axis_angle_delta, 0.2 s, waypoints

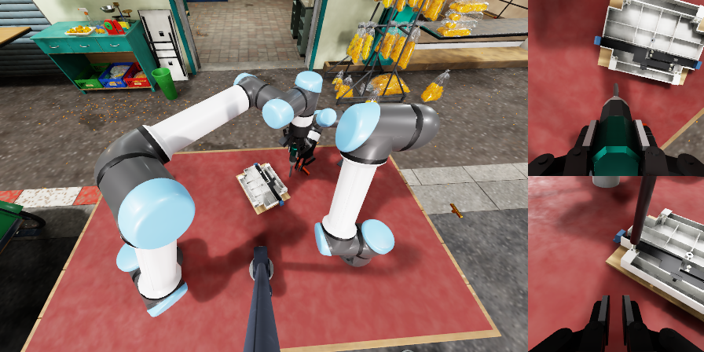R 462 -227 107, -68 41 -61, 50 87 4, 12. L 400 -164 307, -1 0 -100, 78 63 -1, 33. Camera -89 -5 852, 56 -4 -83, -6 -100 0

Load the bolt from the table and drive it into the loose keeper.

right position: -3.7 -0.3 0.1; rotation: -0.17 -0.98 0.11 9.1; gripper: 1.3
left position: -1.6 1.4 -0.8; rotation: 0.00 0.00 1.00 8.5; gripper: 0.0
